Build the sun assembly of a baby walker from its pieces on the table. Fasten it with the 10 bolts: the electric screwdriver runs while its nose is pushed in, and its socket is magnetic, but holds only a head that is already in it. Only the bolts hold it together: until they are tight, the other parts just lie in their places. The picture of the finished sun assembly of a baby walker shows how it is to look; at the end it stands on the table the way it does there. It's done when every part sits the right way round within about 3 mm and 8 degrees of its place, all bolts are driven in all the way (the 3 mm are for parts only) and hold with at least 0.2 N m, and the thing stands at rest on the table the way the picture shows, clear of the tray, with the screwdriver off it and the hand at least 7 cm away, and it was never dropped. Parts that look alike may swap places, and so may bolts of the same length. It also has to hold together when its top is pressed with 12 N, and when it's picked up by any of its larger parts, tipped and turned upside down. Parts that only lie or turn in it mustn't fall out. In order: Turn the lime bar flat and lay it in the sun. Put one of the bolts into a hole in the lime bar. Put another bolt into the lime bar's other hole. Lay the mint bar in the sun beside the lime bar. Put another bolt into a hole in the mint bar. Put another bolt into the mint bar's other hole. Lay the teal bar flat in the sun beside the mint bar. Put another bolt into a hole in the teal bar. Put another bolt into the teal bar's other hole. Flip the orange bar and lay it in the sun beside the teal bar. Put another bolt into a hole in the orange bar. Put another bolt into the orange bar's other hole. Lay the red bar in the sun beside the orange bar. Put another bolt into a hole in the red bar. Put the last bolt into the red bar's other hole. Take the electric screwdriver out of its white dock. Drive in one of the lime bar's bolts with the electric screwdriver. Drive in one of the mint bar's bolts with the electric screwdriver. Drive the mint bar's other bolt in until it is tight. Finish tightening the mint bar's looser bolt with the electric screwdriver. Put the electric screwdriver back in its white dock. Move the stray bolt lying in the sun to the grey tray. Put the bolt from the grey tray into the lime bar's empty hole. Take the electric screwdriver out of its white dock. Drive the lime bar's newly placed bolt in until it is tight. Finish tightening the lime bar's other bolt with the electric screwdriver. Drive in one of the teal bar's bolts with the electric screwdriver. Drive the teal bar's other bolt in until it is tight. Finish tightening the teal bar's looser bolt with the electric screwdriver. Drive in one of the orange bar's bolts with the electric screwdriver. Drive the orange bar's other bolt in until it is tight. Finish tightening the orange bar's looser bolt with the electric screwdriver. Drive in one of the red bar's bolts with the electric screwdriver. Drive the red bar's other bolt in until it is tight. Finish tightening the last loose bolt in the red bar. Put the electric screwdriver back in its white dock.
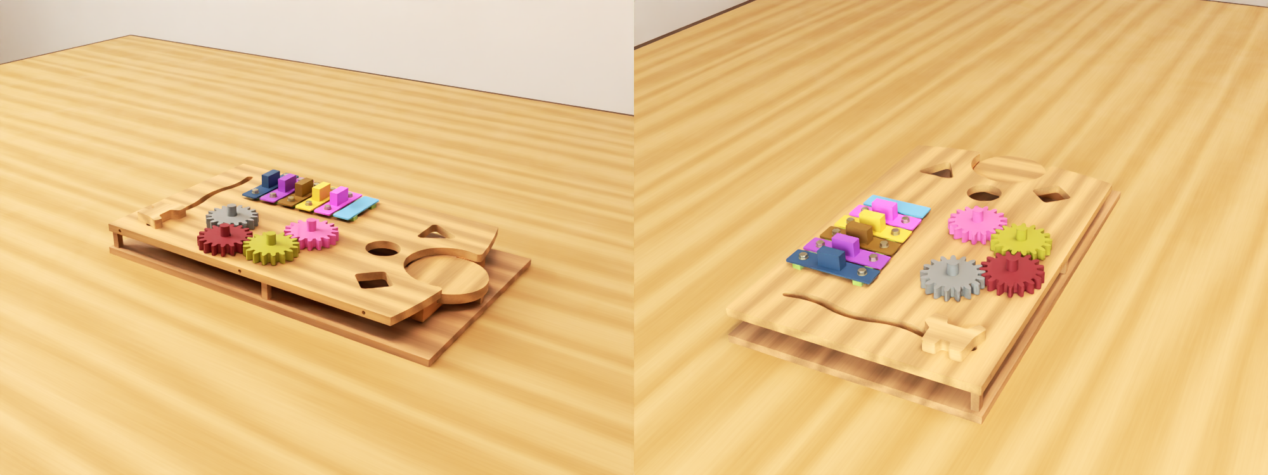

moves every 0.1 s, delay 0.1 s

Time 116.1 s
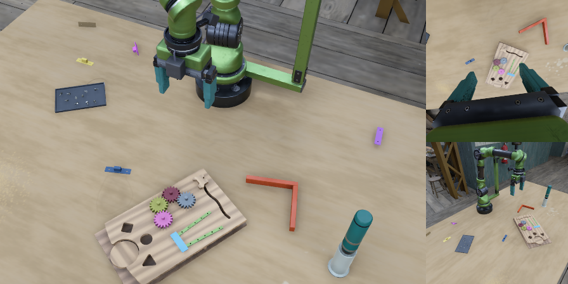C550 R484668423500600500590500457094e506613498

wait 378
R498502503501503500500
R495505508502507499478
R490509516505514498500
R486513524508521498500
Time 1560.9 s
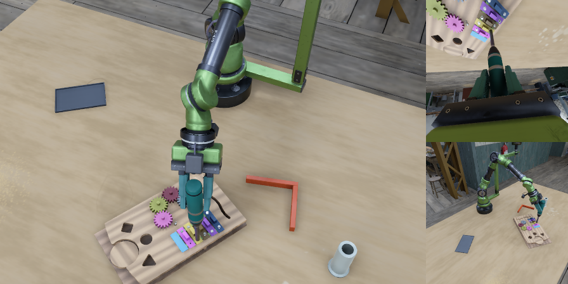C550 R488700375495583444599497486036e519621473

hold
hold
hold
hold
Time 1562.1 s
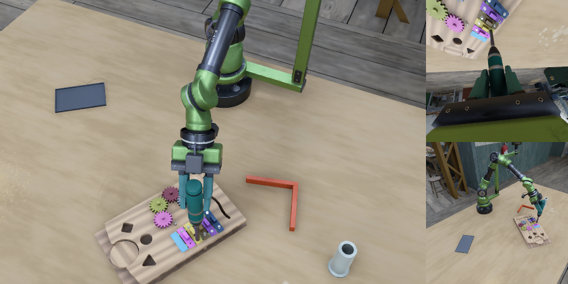C550 R488700375495583444599497486036e519621473

hold
hold
hold
hold
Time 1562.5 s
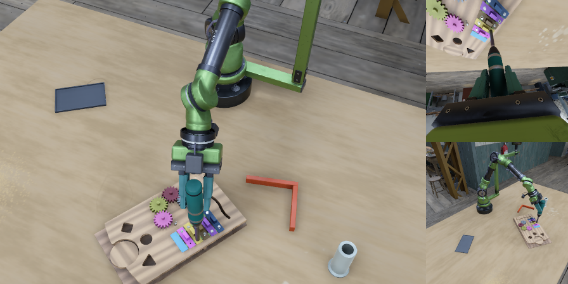C550 R488700375495583444599497486036e519621473

hold
hold
R500503501
R498501499502500498500
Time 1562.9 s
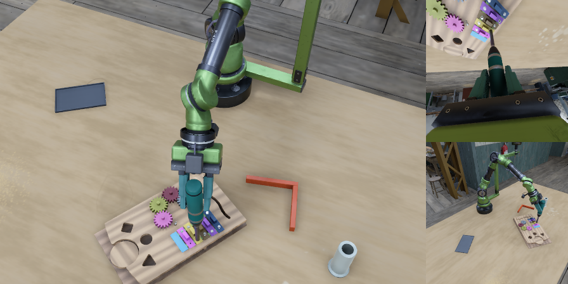C550 R488700375495583444599497486036e519621473

R494499497503500496500
R490500496504500493500
R488501495505500491500
R486502494505500490500
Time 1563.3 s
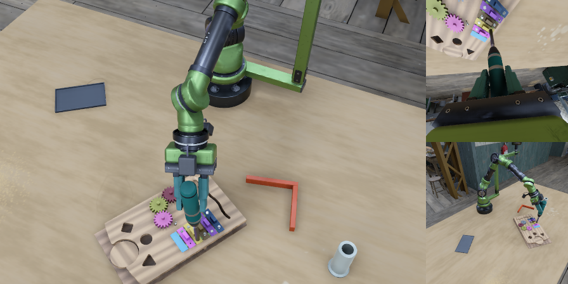C550 R486699373501585447599490486036e516622470

R486503494505500490500
R486504494505500490500
R486505494505501491500
R487506494504501491500
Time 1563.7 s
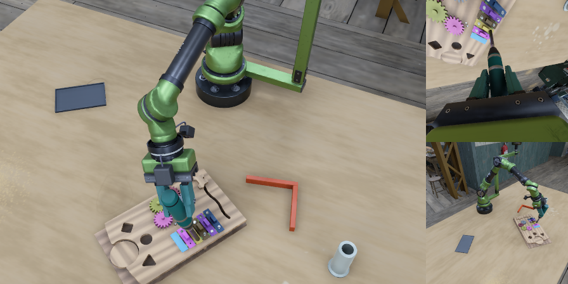C550 R480700371516588455595474485036e509627461

R489505494503500493500
R493504496502500496500
R497502497
hold
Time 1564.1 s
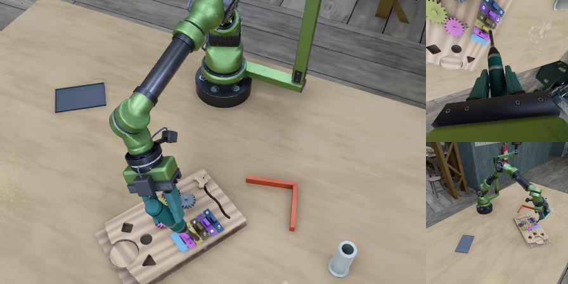C550 R475702369527587460592464483036e501632455

R499500499
R499499499
R499497499
R499496498
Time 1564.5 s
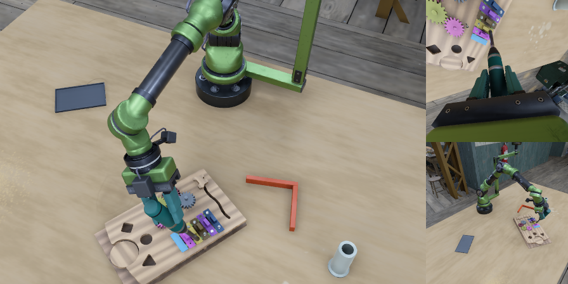C550 R475702369528587460591463483036e501632455

R499494499
R500493500
R502491501499500501500
R506487504498500504500
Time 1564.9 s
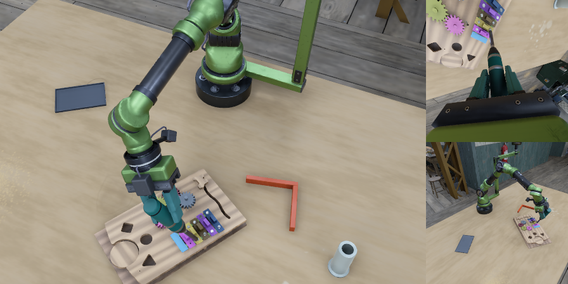C550 R475700368526587459592464483036e502632455

R511486508496500508500
R516489512494500512500
R520493516494500514500
R522496517493500515500
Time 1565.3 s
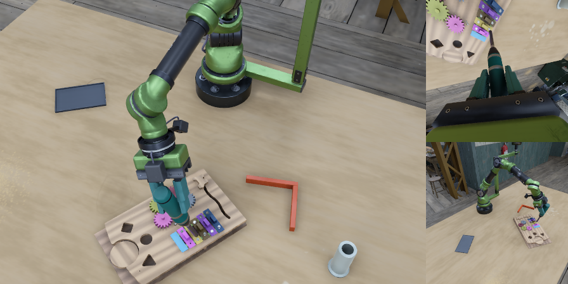C550 R479695372516588454595475484036e509625463

R520499516494500514500
R517500514495500511500
R512500510496500508500
R506500505
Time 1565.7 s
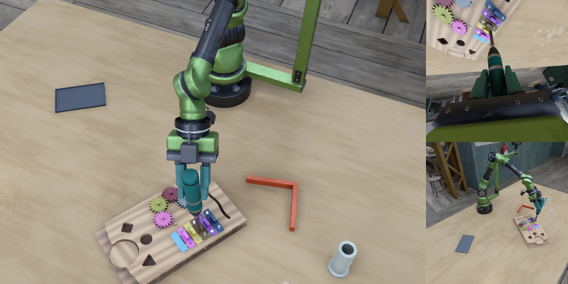C550 R488695379497584446599494485036e517619477

hold
hold
hold
hold
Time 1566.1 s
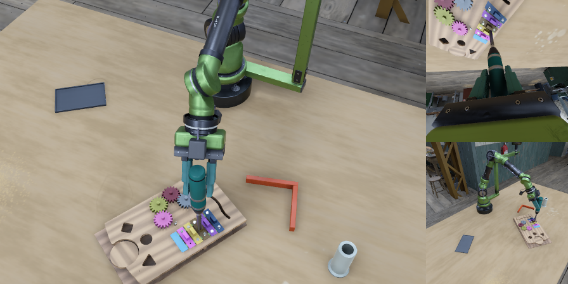C550 R490695380495584445599497485036e518618479

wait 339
R501499500
R503500498
R505501496501500499500
R506502495
R504503496
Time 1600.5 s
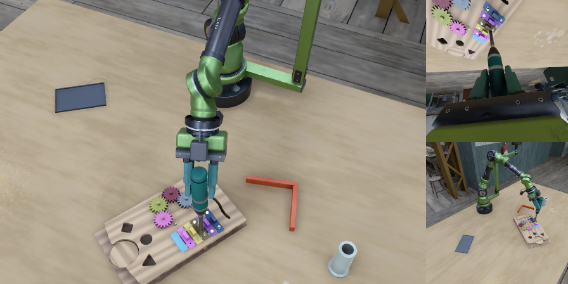C550 R491695379495584446599496485036e519618478

R502503498
R501502499
R500502500
hold
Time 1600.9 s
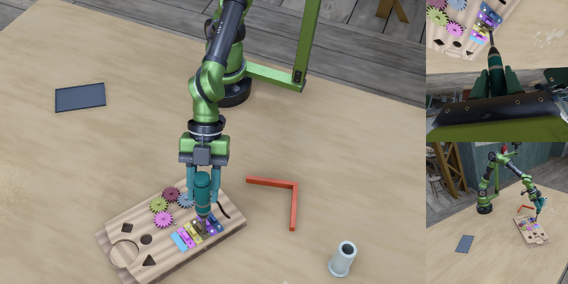C550 R492697378495584446599496485036e520619476

R500501500
R501501500
R500501503499500499500
R500501506497500499500
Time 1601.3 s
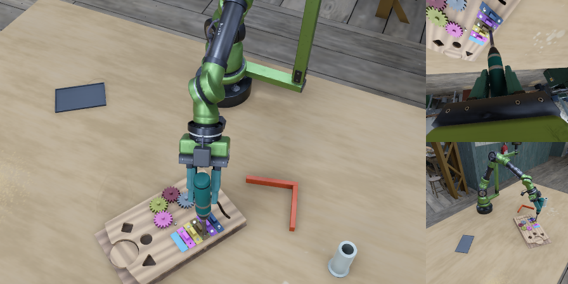C550 R492698378495584446599496485036e520619476

R500501507495500499500
R500501506496500499500
R499501505496500499500
R500501505496500499500
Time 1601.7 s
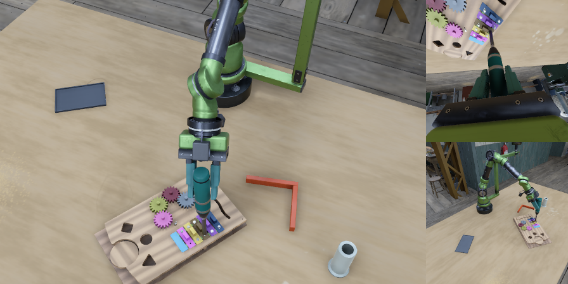C550 R492698380496580441599494485036e517617480

R499501505495500499500
R499501505495500499500
R499500503
hold
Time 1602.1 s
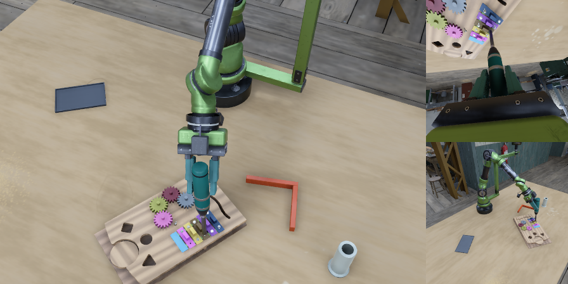C550 R492698383497576435599492486036e514616484

hold
R501501500
hold
hold
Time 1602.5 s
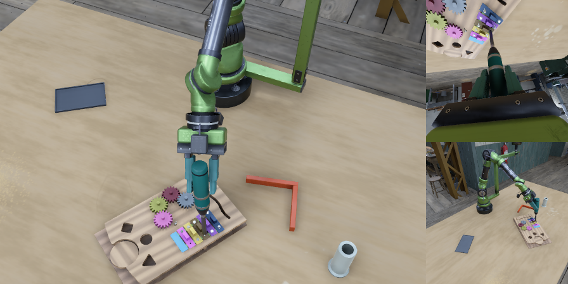C550 R491698383497576435599492486036e514616485

R500500500
hold
R500501500
hold
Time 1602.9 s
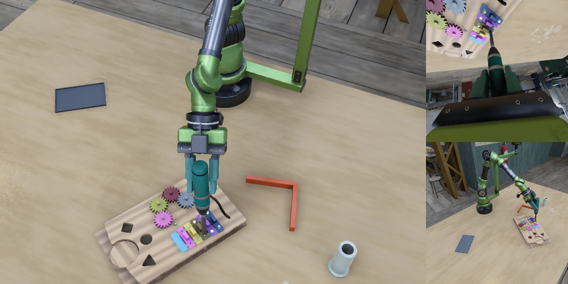C550 R492698383497576435599492486036e514615485

R501501497502500500500
R502500493505500500500
R502500491506500501500
R502500491505499501500
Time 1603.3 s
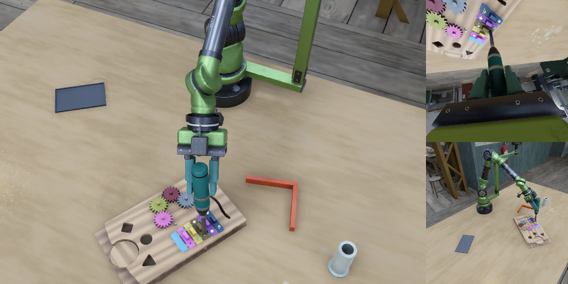C550 R492698382497578438599493485036e516616483

R502499492505499500500
R502499492505500501500
R501499493503500501500
R500500496501500500500
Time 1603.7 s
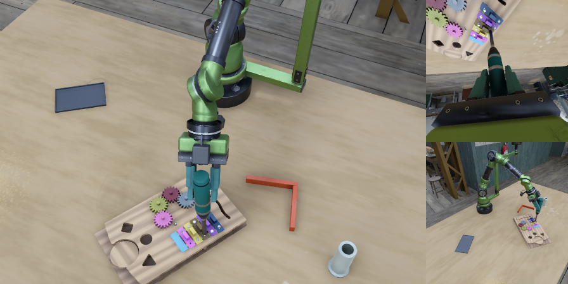C550 R492698378496584445599496485036e520619477

R499500498
hold
hold
hold
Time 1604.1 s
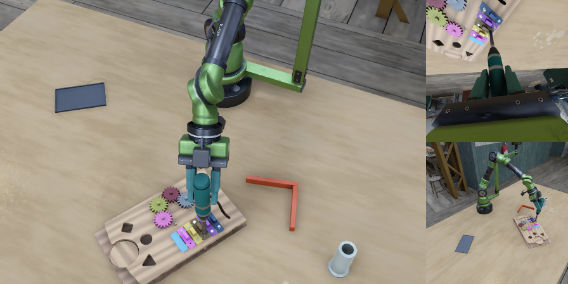C550 R492698377496585447599496485036e520620475

R500501498
hold
R500501499499500500500
hold
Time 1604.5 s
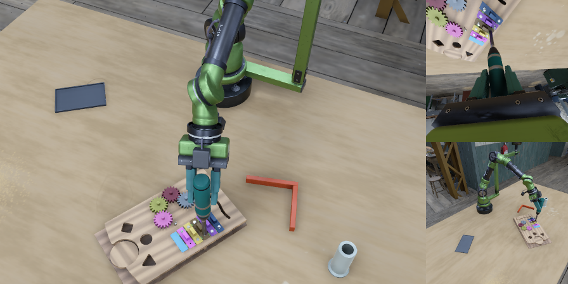C550 R492698377496585447599496485036e520620475

hold
hold
hold
hold
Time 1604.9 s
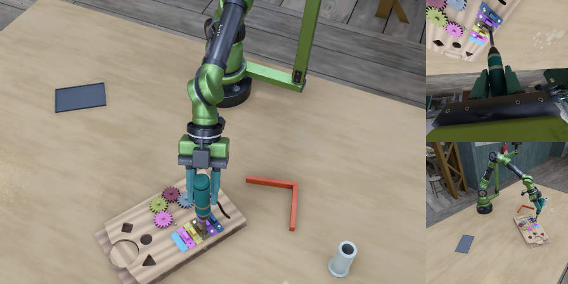C550 R492698377496585447599496485036e520620475

hold
hold
hold
hold
